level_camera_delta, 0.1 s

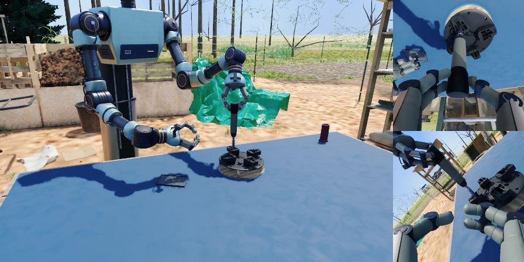R 5 375 1070, 89 12 45, 27 66 -70, 14, tips 0 -16 129, 12 15 130, -12 15 131. L 161 269 1125, -5 85 -53, 99 -1 -11, 26, tips 0 22 145, 12 -20 146, -12 -22 146. Base. Camera 1289, 0 32 95, 100 0 0

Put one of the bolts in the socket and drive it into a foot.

R501517505478491502492t500505497i500497498m500497498 L500505501500500500485t500479492i500513495m500520492 B500500500
